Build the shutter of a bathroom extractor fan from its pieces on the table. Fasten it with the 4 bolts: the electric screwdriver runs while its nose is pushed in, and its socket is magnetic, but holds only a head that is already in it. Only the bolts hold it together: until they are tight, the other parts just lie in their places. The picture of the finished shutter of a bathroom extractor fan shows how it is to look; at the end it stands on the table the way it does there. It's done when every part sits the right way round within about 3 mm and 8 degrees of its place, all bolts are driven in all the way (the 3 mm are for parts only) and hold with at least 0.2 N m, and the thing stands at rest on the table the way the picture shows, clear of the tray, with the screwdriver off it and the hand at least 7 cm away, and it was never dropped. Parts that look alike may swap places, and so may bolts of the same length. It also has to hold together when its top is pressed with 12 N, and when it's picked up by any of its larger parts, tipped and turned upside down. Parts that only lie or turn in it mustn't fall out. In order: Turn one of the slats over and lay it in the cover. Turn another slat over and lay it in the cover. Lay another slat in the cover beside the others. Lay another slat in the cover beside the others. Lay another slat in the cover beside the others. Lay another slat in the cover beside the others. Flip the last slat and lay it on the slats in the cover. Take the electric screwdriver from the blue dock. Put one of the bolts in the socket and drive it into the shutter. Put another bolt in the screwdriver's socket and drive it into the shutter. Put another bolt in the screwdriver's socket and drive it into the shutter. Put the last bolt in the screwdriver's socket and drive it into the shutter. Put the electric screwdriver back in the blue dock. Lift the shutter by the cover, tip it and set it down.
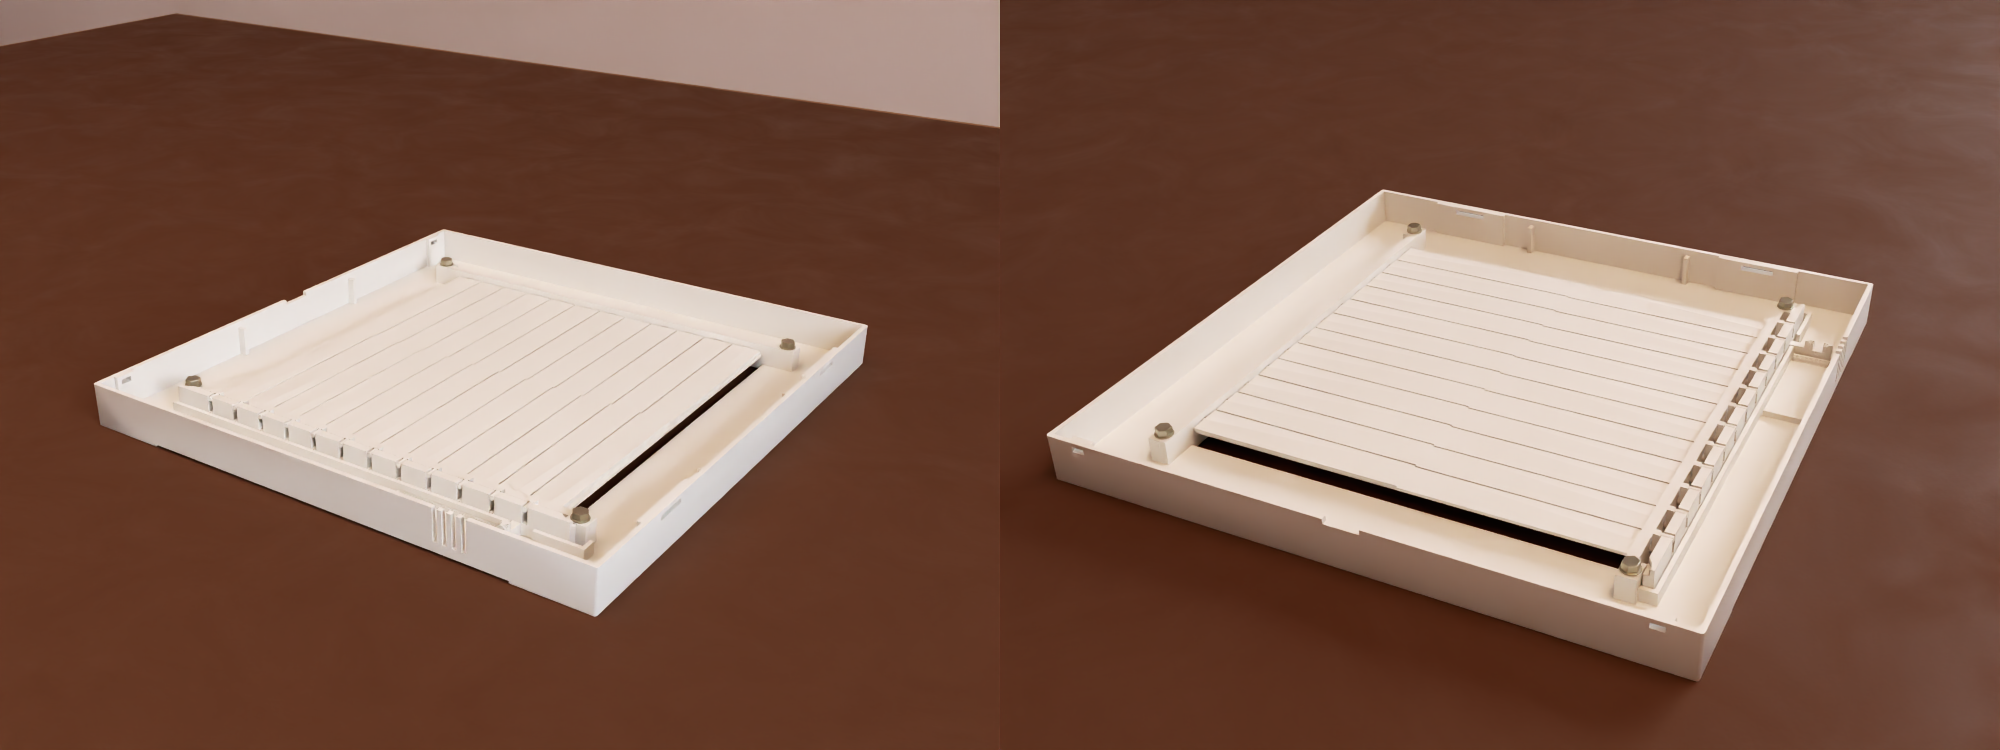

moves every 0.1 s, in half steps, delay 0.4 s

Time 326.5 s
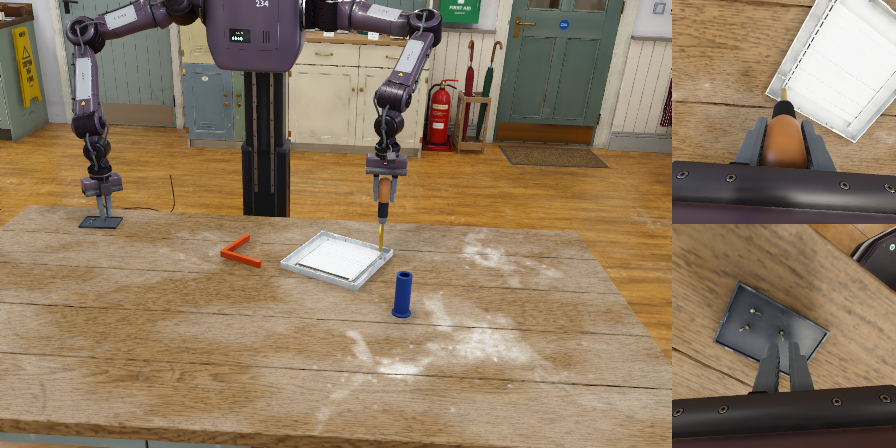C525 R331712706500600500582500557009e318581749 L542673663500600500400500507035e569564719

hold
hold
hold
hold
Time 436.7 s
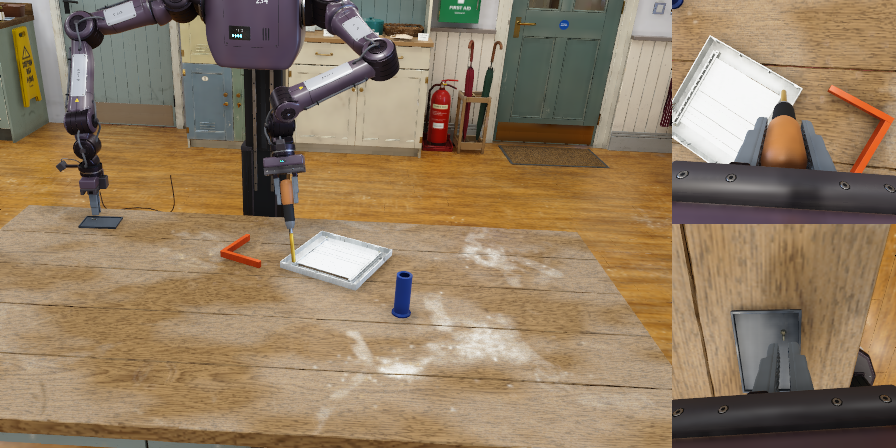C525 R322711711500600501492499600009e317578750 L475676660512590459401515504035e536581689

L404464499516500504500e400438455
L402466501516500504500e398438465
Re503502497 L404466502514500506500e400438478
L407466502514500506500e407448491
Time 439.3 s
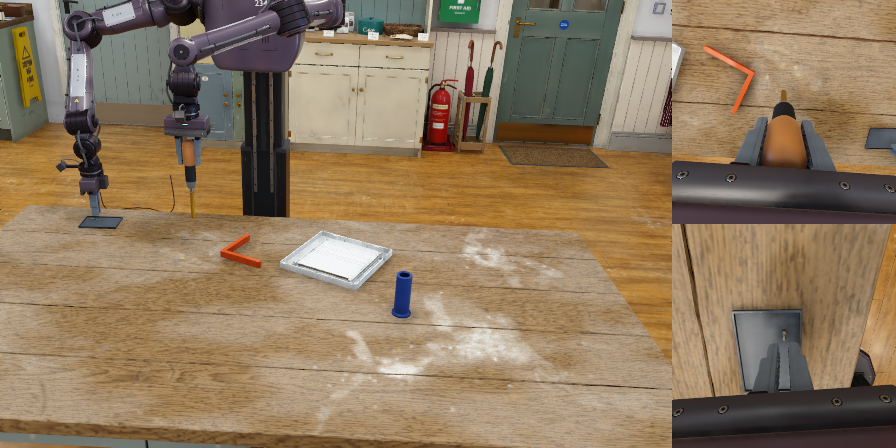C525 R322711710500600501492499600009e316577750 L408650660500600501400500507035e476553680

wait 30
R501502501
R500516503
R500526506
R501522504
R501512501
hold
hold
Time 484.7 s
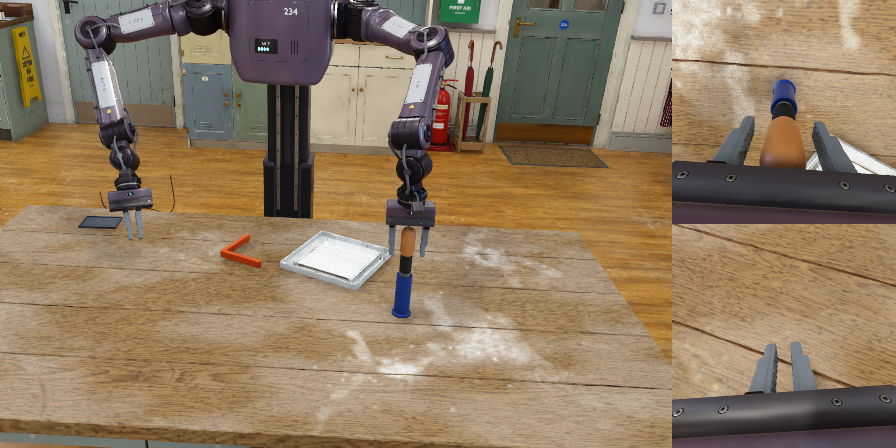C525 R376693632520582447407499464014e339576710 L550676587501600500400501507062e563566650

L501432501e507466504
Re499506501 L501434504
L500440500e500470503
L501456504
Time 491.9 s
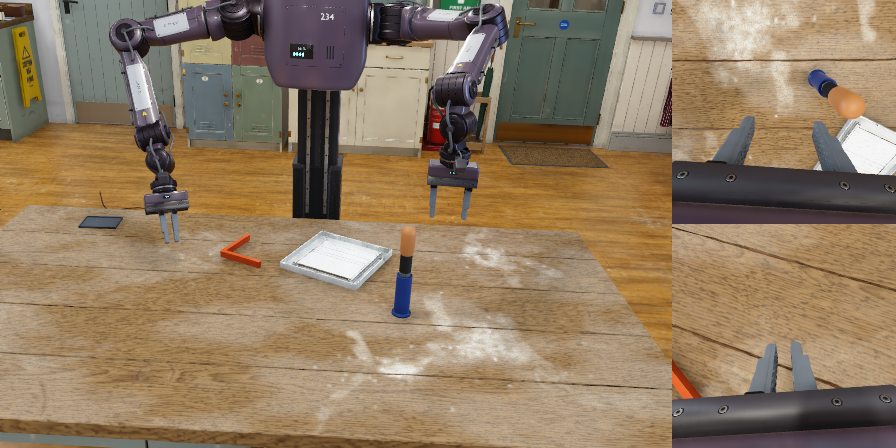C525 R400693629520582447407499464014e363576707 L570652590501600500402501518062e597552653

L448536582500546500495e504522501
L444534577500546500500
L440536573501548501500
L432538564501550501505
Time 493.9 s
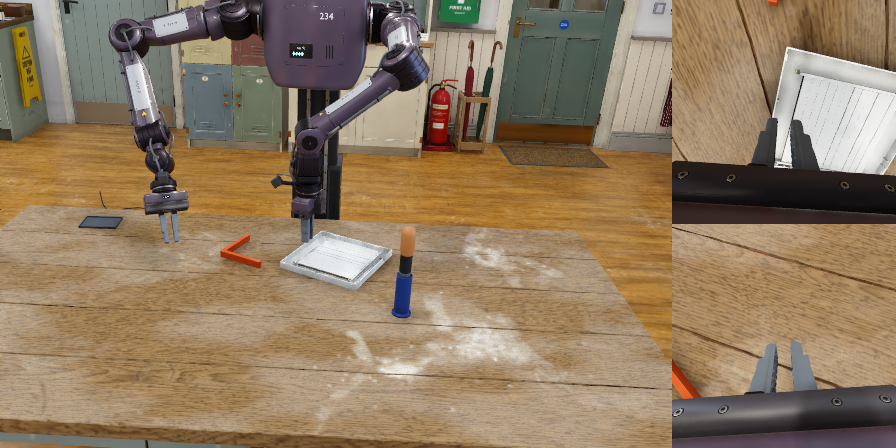C525 R400693629520582447407499464014e363576707 L487693635501600500541499591014e544576637

L504504501
hold
hold
hold
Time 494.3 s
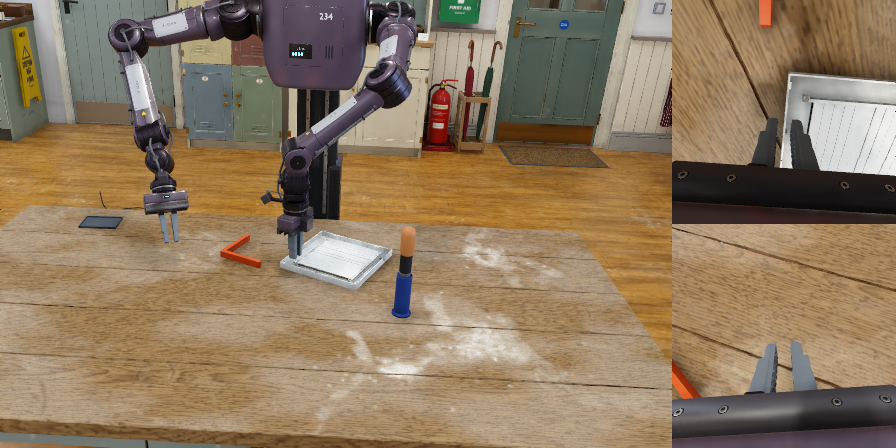C525 R400693629520582447407499464014e363576707 L482706636501600500549500587014e538588641

hold
hold
hold
hold
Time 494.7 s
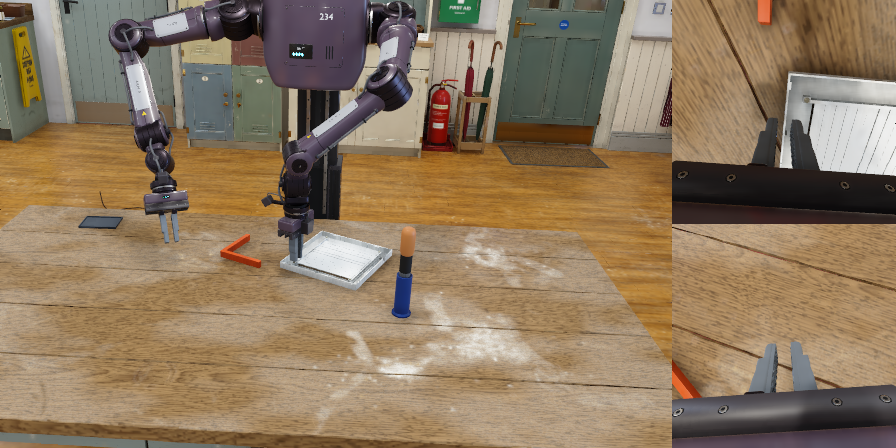C525 R400693629521582447407500464014e363576707 L482707636500600500549500587014e538589641

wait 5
L501502501
L504516501
L507528501
L508530500
L504526501
L501522501
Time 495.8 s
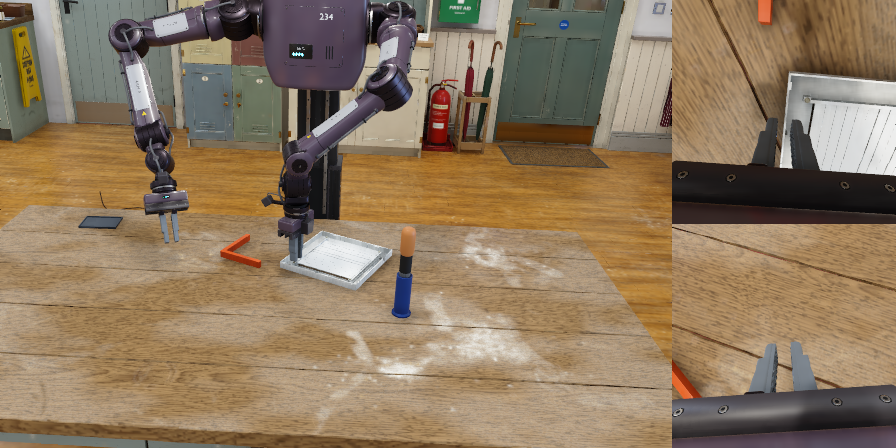C525 R400693629520582447407499464014e363576707 L482707635500600500549500587014e538589641

L501518501e496522513
L501510501
hold
hold
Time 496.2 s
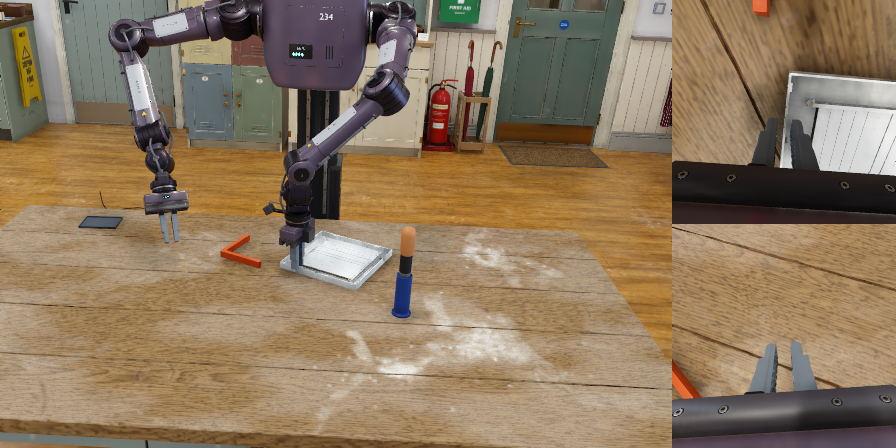C525 R400693629520582447407499464014e363576707 L483713635500600500549500587014e537593643

L501498501500500500487
hold
hold
hold
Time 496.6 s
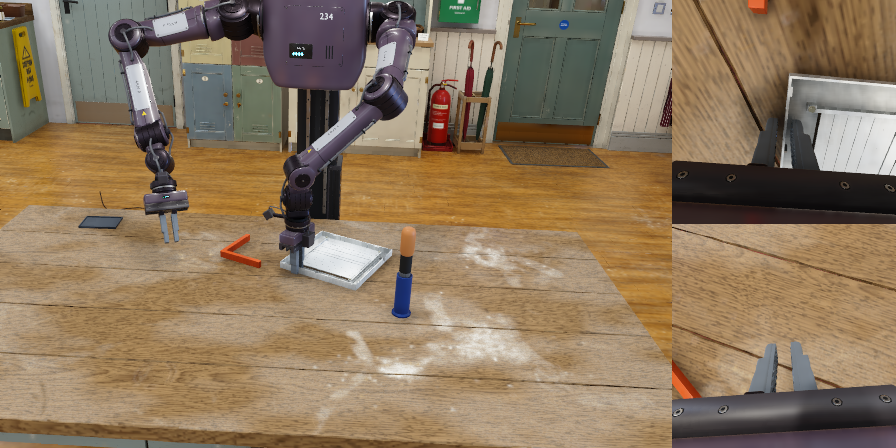C525 R400693629520582447407499464014e363576707 L483716635500600500549500587014e537595644

hold
hold
hold
hold
hold
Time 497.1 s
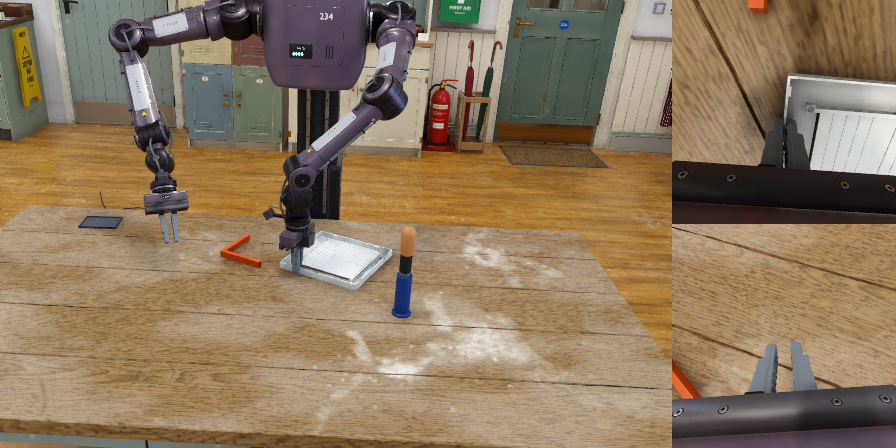C525 R400693629520582447407500464014e363576707 L483716635501600500548500587002e536595644

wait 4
L501494501497500503500
L501484501493500504500
L500468503486500508500
L503448506479500513500
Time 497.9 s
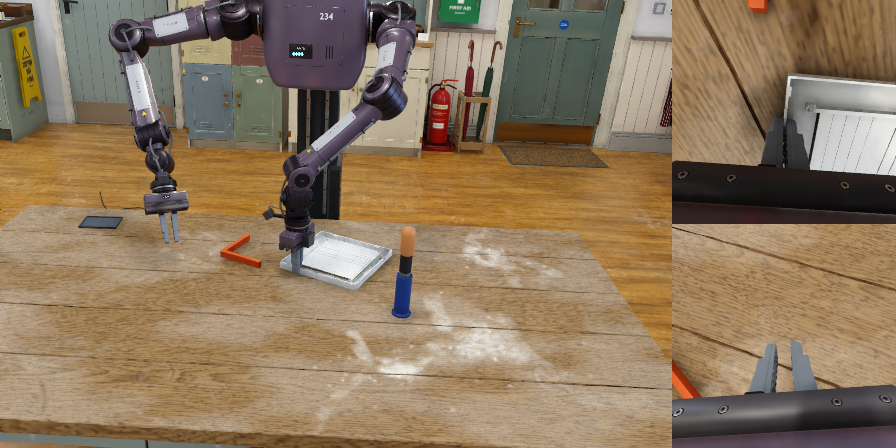C525 R400693629520582447407499464014e363576707 L483716635501600500548499588002e536595645

L507436510473500515500
L511430514470500518500
L513430521470500518500
L514430526469500517500
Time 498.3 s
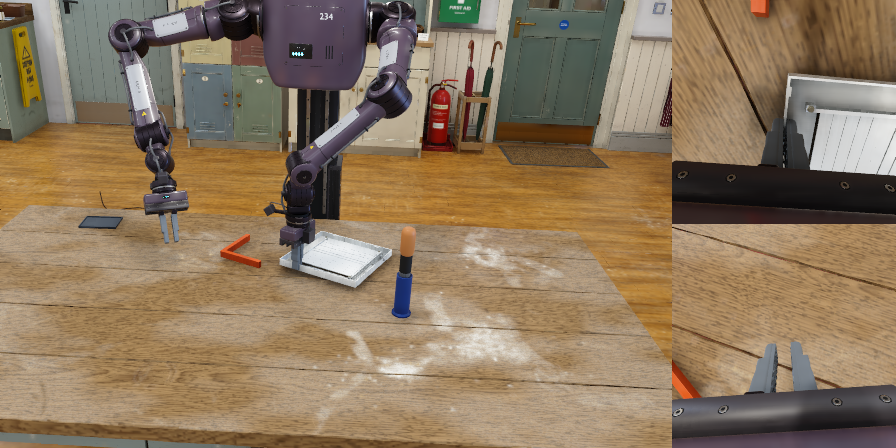C525 R400693629521582447407500464014e363576707 L483713635498600495548506587002e540593643

L515434527469500517500
L517438528472500517500
L517448528474500514500
L515460527479500513500
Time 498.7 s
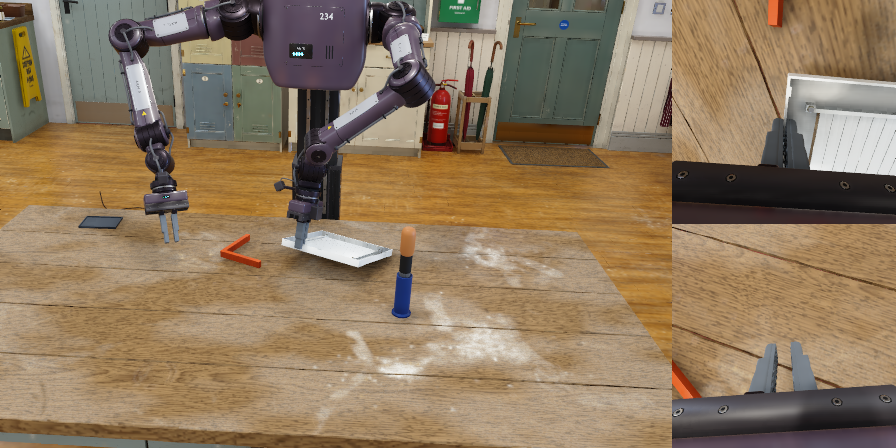C525 R400693629520582447407500464014e363576707 L484698638485595473546531583002e553584639

L513474518486500508500
L507490510
L500506500504500499500
L494522489511500494500
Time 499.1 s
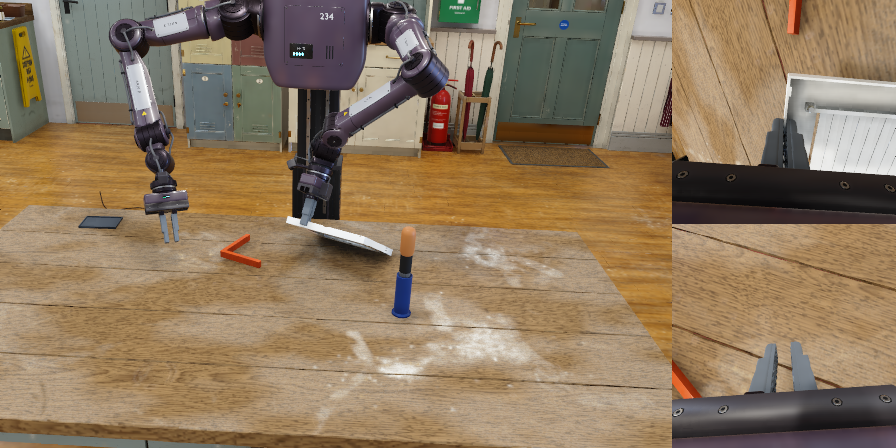C525 R400693629520582447407499464014e363576707 L487684644474584453541554573002e559578638

L492536480517500492500e515532510
L487548476523500489500
L486556474527500485500
L486562474530500485500
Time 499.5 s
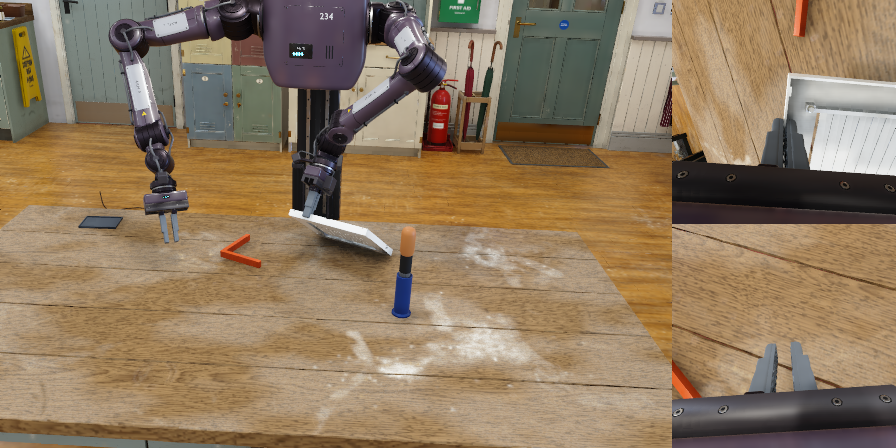C525 R400693629520582447407500464014e363576707 L488681646472581449540559571002e558576637

L489566477530500485500
L489568483530500485500
L493562487526500486500
L496550493520500489500
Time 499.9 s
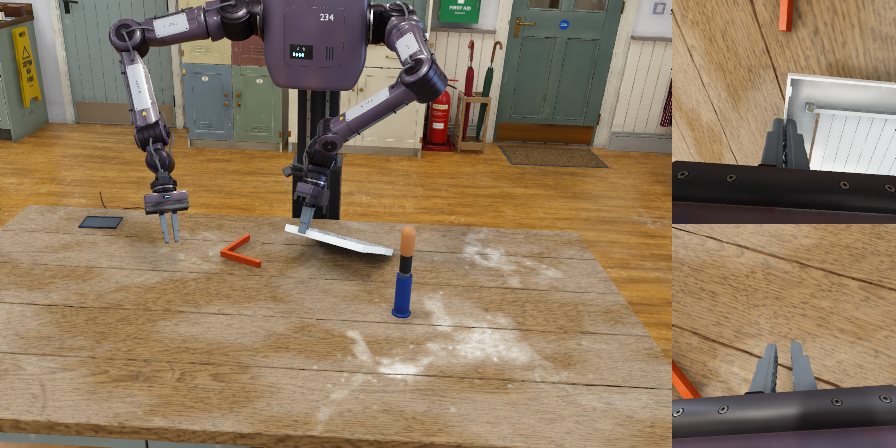C525 R400693629520582447407499464014e363577708 L485692641480591464545541580002e558583639

L500538497516500493500
L500526500511500494500
L500520500509500497500
L500514500504500499500
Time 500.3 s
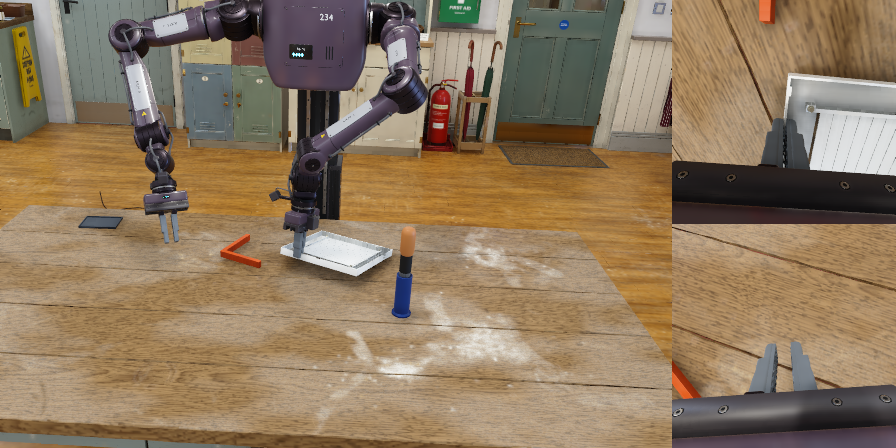C525 R400693629520582447407500464014e363577708 L483707636493599487548515587002e546591641

L501510501503500500500
L501506501503500500500
L503504500
hold
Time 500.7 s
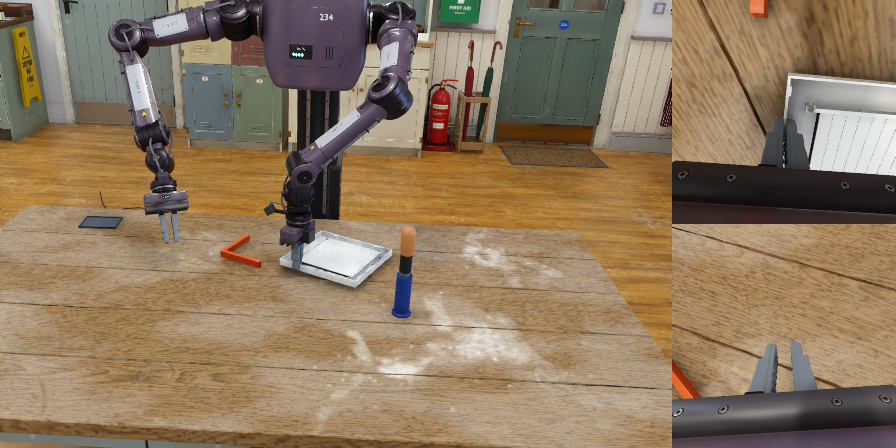C525 R400693629520582447407499464014e363577708 L483714636499600498548502587002e539595644

L501500501
hold
hold
hold
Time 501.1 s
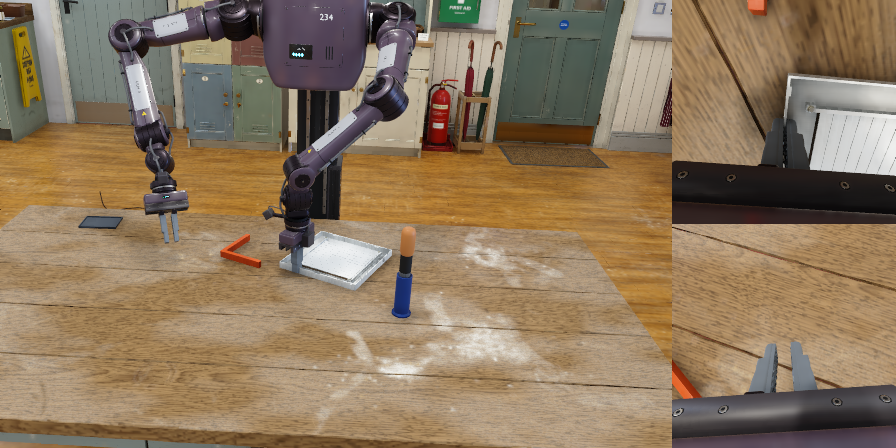C525 R400693629520582447407499464014e363577708 L483716636500600500549500587002e537596644

L501502501500500500515
L501502501500500500512
hold
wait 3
L501490501
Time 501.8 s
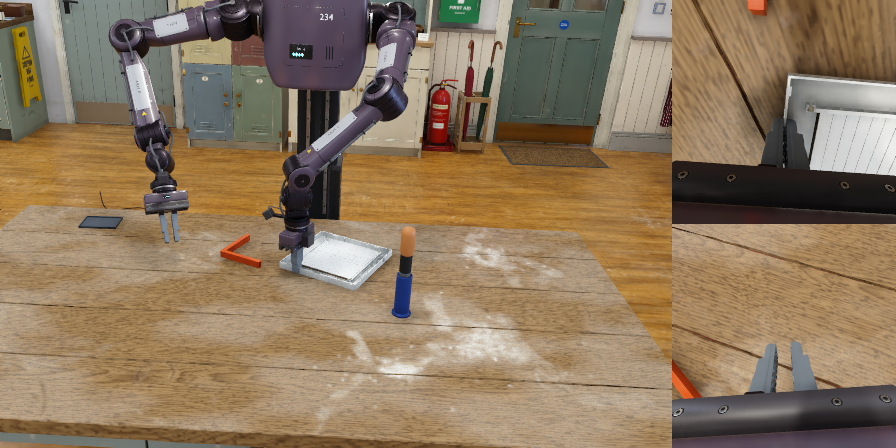C525 R400693629520582447407499464014e363577708 L483716636501600501549499587002e537596645

L500464503
L500438503
L501422501
L501416501
